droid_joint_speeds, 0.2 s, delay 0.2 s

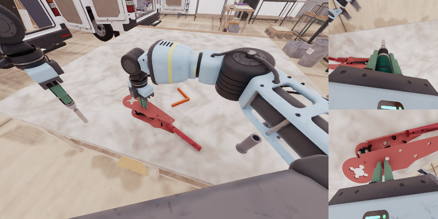R joints 124 2 -99 64 98 -84 -66, 577 19 126, -1 0 -100, -79 -61 0, 8. L joints 137 47 -95 93 102 -97 -2, 542 279 247, 0 0 -100, 74 68 0, 30. Torso joints 369. Base. Head -10 49. Camera 205 -13 507, 64 -11 -76, -17 -98 0

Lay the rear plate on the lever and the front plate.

[-0.09, 0.05, -0.04, 0.02, -0.10, 0.09, -0.03, 1.00, 0.00, 0.00, 0.00, -0.01, 0.00, 0.00, 0.00, 1.00, 0.000, 0.000, 0.000, 0.00, 0.00, 0.00]
